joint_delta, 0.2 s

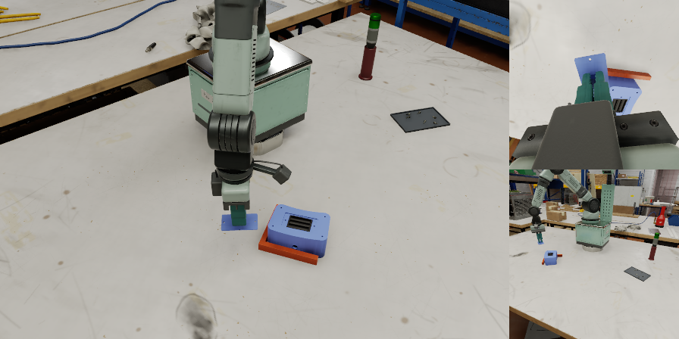R joints 36 42 -4 114 10 27 79, 335 -296 123, -2 5 -100, -79 61 5, 7. Camera 875 -688 816, -59 48 -65, 63 78 0

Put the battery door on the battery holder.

R428491490537552478593493
